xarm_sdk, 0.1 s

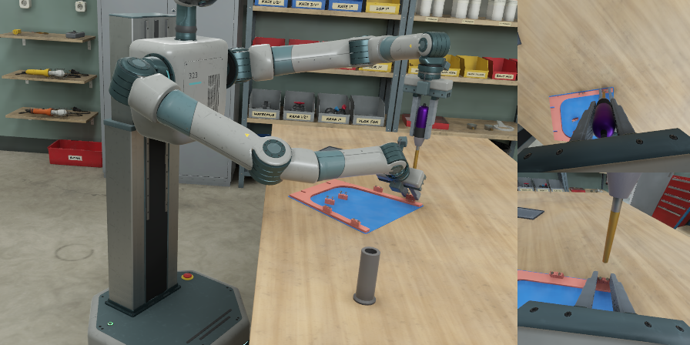R 710 300 30, 5 79 -61, 100 -6 0, 28. L 707 308 221, 0 1 -100, 100 -6 0, 34. Base. Camera 1167 -1331 632, -50 80 -33, 84 54 6
right.set_servo_cartesian([710.3, 300.5, 30.4, 179.8, -52.1, 86.7])
right.set_gripper_position(189)
left.set_servo_cartesian([706.8, 307.9, 220.9, -179.9, -0.4, 86.4])
left.set_gripper_position(226)
base.move(0.0, 0.0, 0.0)

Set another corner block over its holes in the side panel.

right.set_servo_cartesian([709.5, 300.8, 25.9, 179.7, -52.0, 86.8])
right.set_gripper_position(2)
left.set_servo_cartesian([709.0, 310.5, 195.6, -180.0, -0.7, 86.4])
left.set_gripper_position(0)
